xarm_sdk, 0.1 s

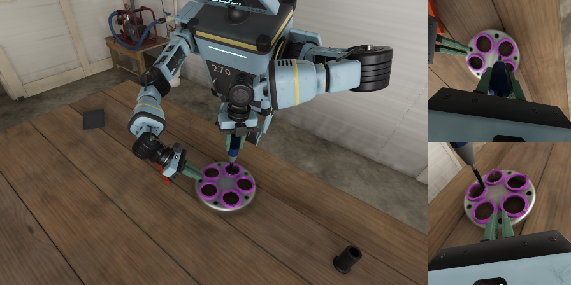R 527 128 69, -40 70 -59, 87 49 0, 10. L 440 213 192, 0 0 -100, -71 70 0, 33. Base. Camera 962 459 713, -63 -39 -67, -56 83 4
right.set_servo_cartesian([527.4, 127.9, 68.9, -179.9, -53.9, 119.2])
right.set_gripper_position(74)
left.set_servo_cartesian([440.3, 212.6, 192.3, -179.8, -0.2, -134.7])
left.set_gripper_position(257)
base.move(0.0, 0.0, 0.0)

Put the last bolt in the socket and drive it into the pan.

right.set_servo_cartesian([527.3, 127.8, 69.0, -179.9, -53.9, 119.3])
right.set_gripper_position(76)
left.set_servo_cartesian([440.3, 211.2, 193.3, -179.8, -0.2, -134.7])
left.set_gripper_position(0)
base.move(0.0, 0.2, 0.0)
